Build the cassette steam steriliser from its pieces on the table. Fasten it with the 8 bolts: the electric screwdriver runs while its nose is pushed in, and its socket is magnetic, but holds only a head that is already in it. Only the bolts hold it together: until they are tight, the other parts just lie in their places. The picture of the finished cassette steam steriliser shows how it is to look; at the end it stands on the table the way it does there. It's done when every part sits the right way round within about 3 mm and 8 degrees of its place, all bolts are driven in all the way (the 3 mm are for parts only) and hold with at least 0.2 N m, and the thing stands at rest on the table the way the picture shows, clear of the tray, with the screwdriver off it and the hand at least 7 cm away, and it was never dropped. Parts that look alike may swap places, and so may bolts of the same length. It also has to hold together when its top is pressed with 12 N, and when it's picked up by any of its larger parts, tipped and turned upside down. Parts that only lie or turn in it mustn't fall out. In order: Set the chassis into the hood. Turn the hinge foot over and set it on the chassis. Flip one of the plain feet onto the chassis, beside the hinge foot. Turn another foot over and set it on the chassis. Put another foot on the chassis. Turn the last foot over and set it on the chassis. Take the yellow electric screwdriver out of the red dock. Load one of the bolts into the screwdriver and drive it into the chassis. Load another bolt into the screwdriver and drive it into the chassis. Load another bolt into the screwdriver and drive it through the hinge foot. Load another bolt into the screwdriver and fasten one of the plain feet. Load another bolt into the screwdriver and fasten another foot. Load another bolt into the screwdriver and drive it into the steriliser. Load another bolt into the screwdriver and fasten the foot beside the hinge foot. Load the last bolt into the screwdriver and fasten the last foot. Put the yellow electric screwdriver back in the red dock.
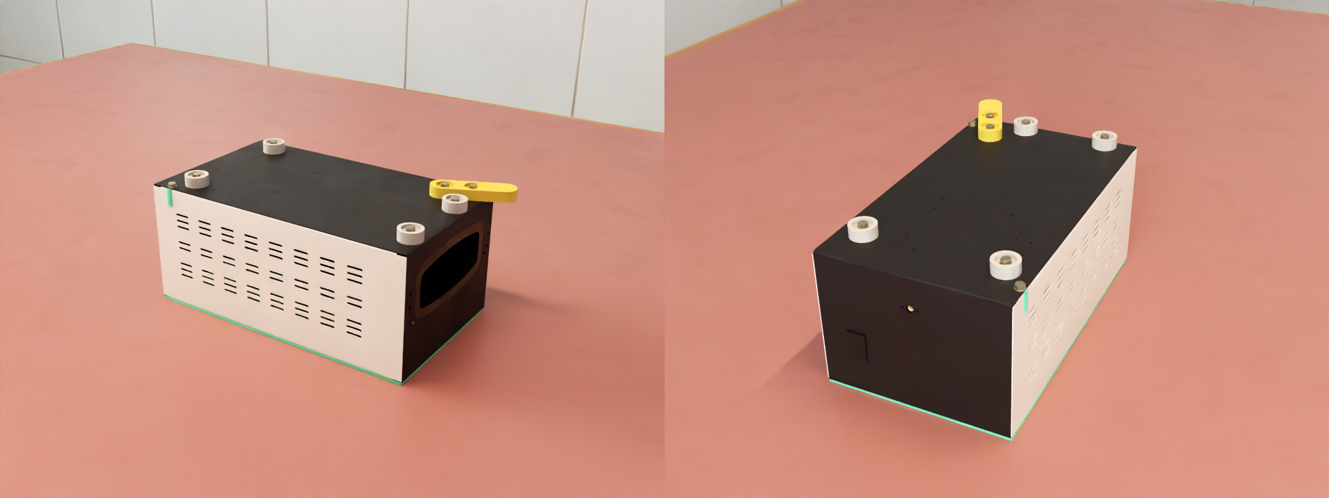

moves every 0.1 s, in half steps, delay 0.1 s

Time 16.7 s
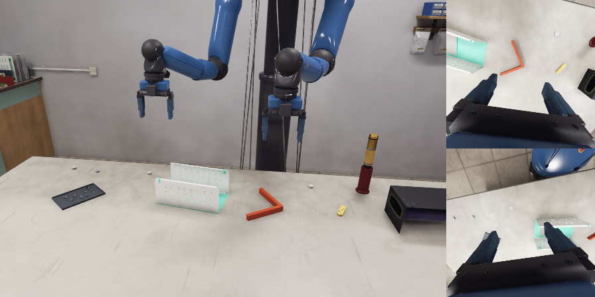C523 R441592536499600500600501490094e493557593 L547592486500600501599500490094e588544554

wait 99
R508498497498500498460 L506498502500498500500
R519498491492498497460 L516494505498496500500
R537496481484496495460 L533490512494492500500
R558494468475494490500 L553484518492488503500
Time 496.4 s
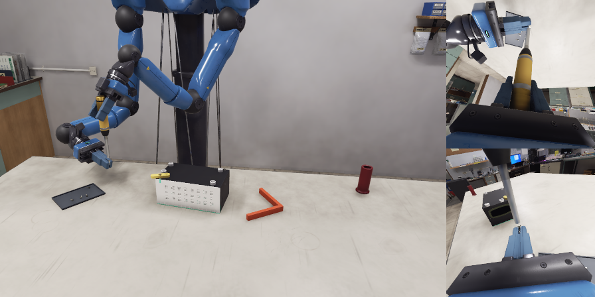C523 R404627507581530450448500415003e394601606 L400583502459577452576500435034e470587574

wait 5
L500498500
L502502498
L504506498
L504510500
L502508500
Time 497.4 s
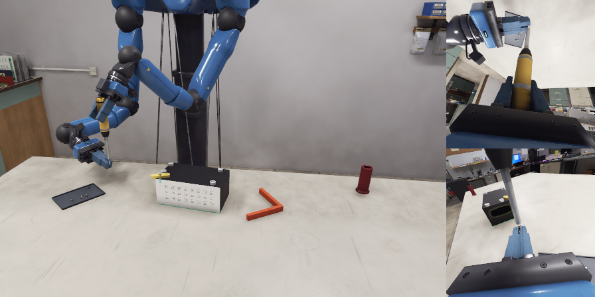C523 R404627507581530450448500415003e394601606 L400584502459577452576500435034e471587574

L500506500
L500504502
L500504502
R500498500498500498500 L500506502
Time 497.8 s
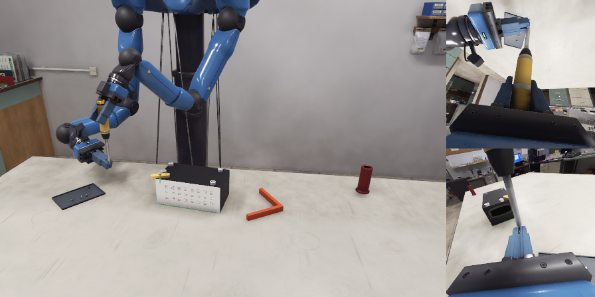C523 R404627507581530450448500415003e394601606 L400585502459577452576500435034e472588574

R502496500493500490500
R504494500489500483500 L502504500
R502496500487500479500
R502496500487500479500
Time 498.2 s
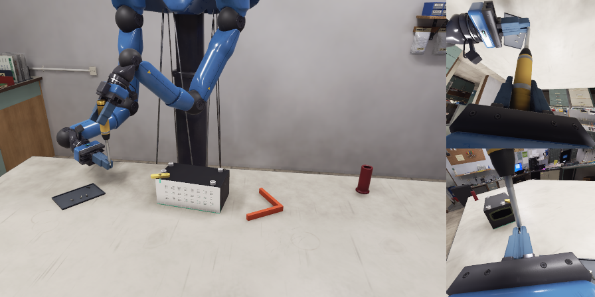C523 R404627507584520449448500415003e394601606 L400586502459577452576500435034e472588575

R502494500489500479500
R502494500489500479500 L502500500
R502496500487500481500
R500496500489500483500 L502504500
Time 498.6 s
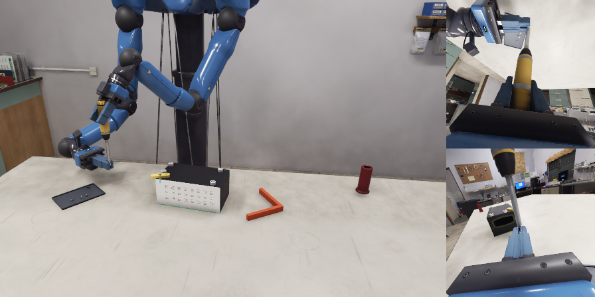C523 R405627507585503448448500415003e392601604 L400586502459578452576500435034e472588574

L500506500
R500496500498500496500 L500508500
L502508500
R502496502
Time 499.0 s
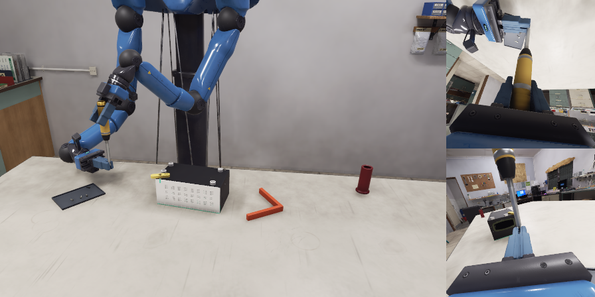C523 R405627507585496448448500415003e391600602 L400587502458578452576500435034e472588575

L502504502
R500496502500500500500 L500504502498500498500
R500496502502500504500 L498504502
R498496502502500506500 L498504500
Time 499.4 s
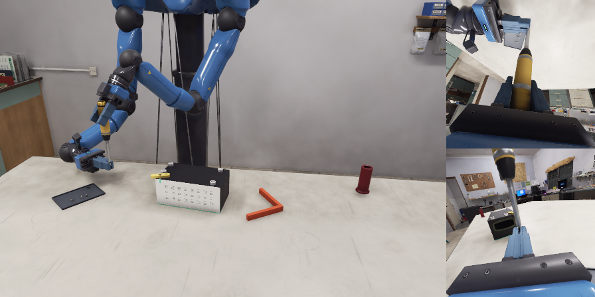C523 R405627507585497448448500415003e391600602 L400587502459578452576500435034e472588575

R498496502505500508500 L498504498
R498496500505500510500
R500496500503500508500 L502504500
R500496502502498502500 L504504500
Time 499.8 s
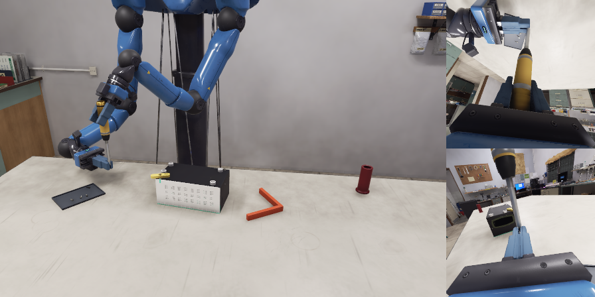C523 R404627507585505448448500415003e392601603 L400587502459578452576500435034e472588575

R502496502500498498500 L502498500
R502496500498500496500 L500496500
R500498500496500494500 L500494500
R500498500495500492500 L500494500
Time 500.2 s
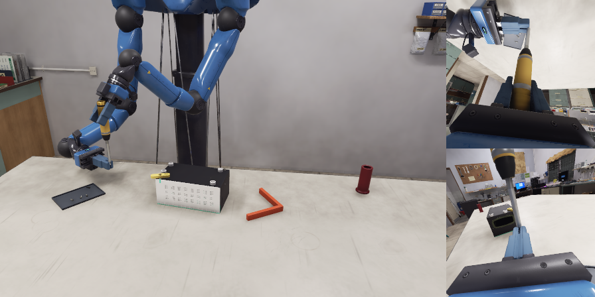C523 R405627507585504448448500415002e392601603 L400586502459578452576500435034e472588575

hold
hold
R500502502
hold
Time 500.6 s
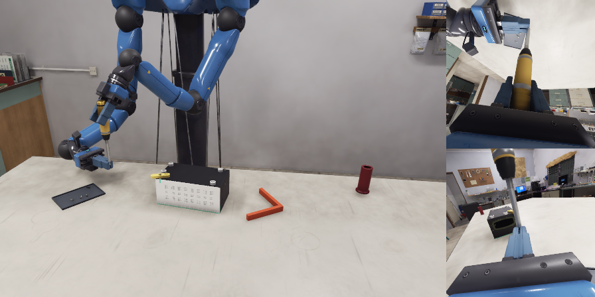C523 R405627507585500448448500415002e392601603 L400586502459578452576500435034e472588575

hold
R500500502500500500505
hold
hold
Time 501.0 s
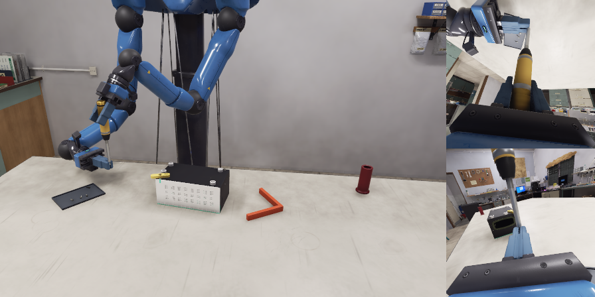C523 R405627507585500448448500415002e392601603 L400586502459578452576500435034e472588575

hold
hold
hold
hold
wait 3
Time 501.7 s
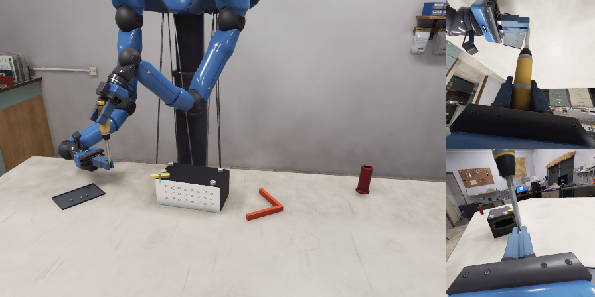C523 R405627507585500448448500415004e392601603 L400586502459578452576500435034e472588574

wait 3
L502494500
L502490500
L500484502
L500478502
L500476502
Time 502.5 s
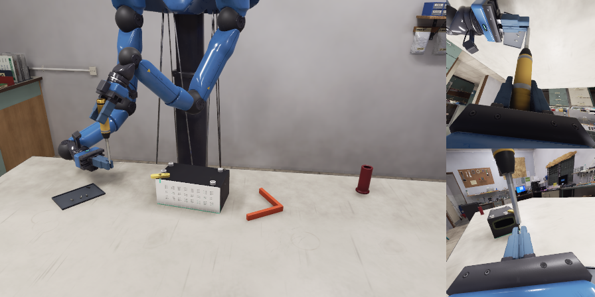C523 R405627507585500448448500415004e392601603 L400584502459577452576499435034e471587574

L500478502
L500486502
hold
hold
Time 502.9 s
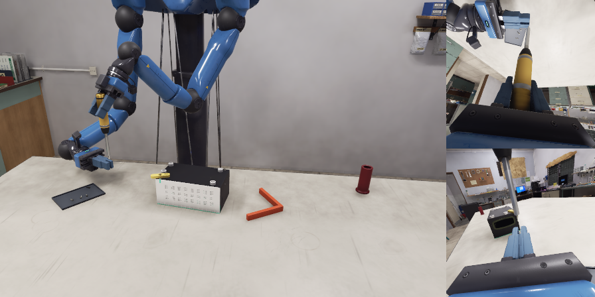C523 R405627507585500448448500415004e392601603 L400580502459577452576499435034e470586573

hold
hold
hold
hold
hold
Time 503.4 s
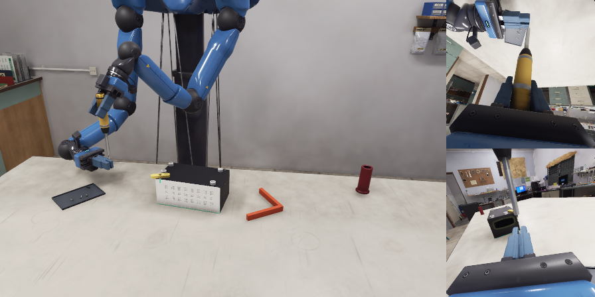C523 R405627507585500448448500415004e392601603 L400580502459577452576499435034e470586573

hold
hold
hold
hold
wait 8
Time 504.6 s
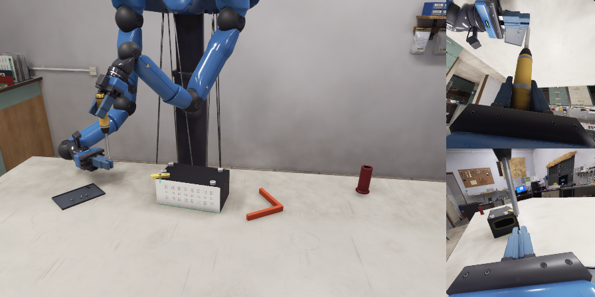C523 R405627507585500448448500415004e392601603 L400580502459577452576499435034e470586573

hold
hold
hold
hold
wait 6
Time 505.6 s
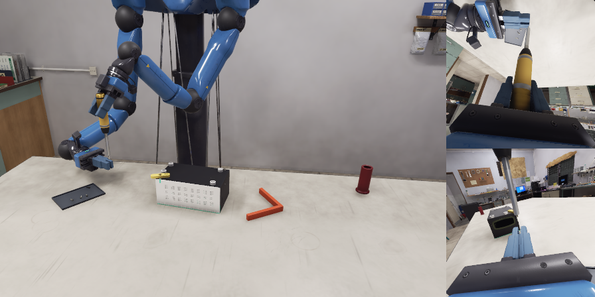C523 R405627507585500448448500415004e392601603 L400580502459577452576499435034e470586573

L502490500
L506480500
L522476494500498500500
R502498500500500500497 L539478487
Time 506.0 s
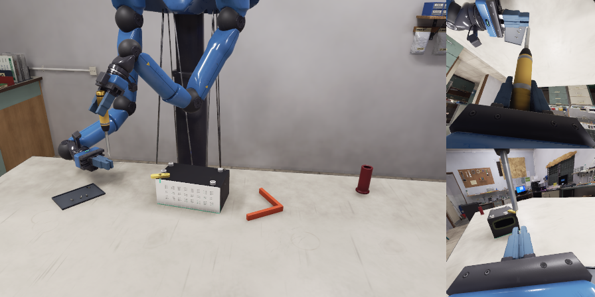C523 R405627507585500448448500415004e392601603 L401578502459577452576499435034e469585572

R510492497500500504500 L563486480500496500500
R520484495503498508500 L582494474500492500500
R536470492507498512509 L592500472500492500500
R551460488509496515500 L598504471500492500500
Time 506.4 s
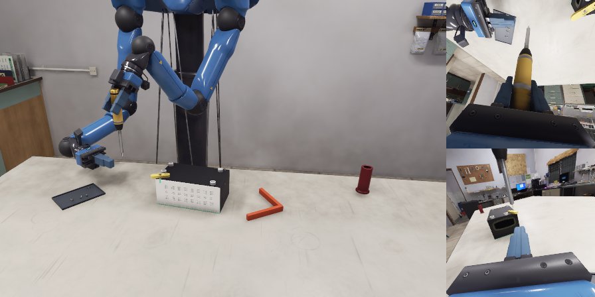C523 R408624506586505449449499414000e393601603 L416575497461577450578500438034e474587570

R563454488509494519500 L598504471500492500500
R567454485509494521500 L598504471500492500500
R573464483512496523497 L596504471500492500500
R579474479512496523500 L596506471500492500500
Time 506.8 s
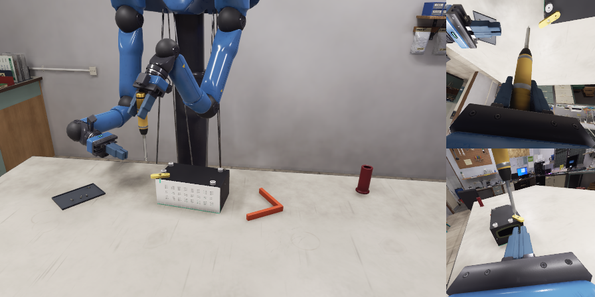C523 R422615502586522453452498412003e396601605 L438577490464577448582500443034e485590569

R583488478510494523500 L596504471500492500500
R587500478510494523500 L598504471500490498500
R589504476512494523500 L598504469500490498500
R591506478512494523500 L596504467500492500500
